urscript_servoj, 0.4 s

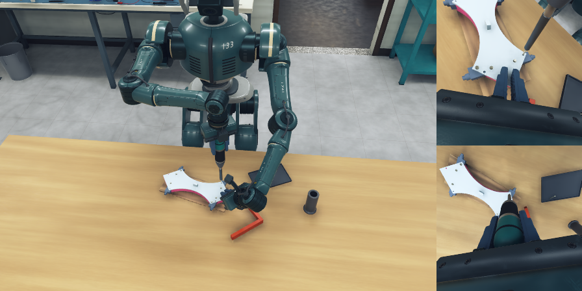R joints 93 4 -86 83 -88 94 -129, 432 60 223, -1 0 -100, -48 88 0, 36. L joints 64 12 -72 32 -70 100 -119, 490 83 48, -56 -53 -64, -69 73 0, 8. Torso joints 380. Base. Camera 1281 192 1123, -69 -11 -72, -12 99 -4
servoj([1.6156, 0.0648, -1.5093, 1.4521, -1.5324, 1.6447, -2.2481]) # right
rq_move(172) # right
servoj([1.1220, 0.2008, -1.2649, 0.5574, -1.2143, 1.7412, -2.0806]) # left
rq_move(236) # left
set_torso([0.380])
set_base([0.000, 0.000, 0.0000])

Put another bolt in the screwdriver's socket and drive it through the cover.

servoj([1.6130, 0.0641, -1.5113, 1.4519, -1.5344, 1.6429, -2.2482]) # right
rq_move(195) # right
servoj([1.1177, 0.1991, -1.2675, 0.5546, -1.2185, 1.7352, -2.0813]) # left
rq_move(234) # left
set_base([0.000, 0.000, 0.0001])
